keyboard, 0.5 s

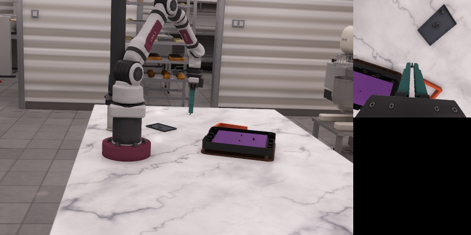R 79 396 1893, -3 100 -6, 0 6 100, 8. Camera 498, 1 22 97, 100 -5 0

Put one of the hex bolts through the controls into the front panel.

> d70 f3 s43 e4 l19 x8
